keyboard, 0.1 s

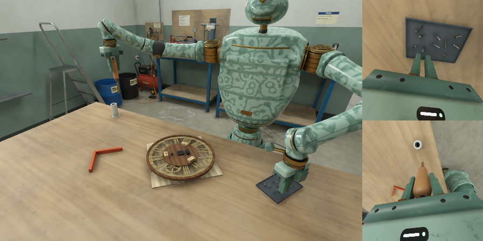R -377 256 1071, 0 100 0, 63 0 78, 35. L 360 543 469, 0 100 -1, 91 0 41, 12. Base. Camera 578, -1 49 87, 100 1 0

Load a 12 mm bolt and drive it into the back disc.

R> x10 L> f5 w1
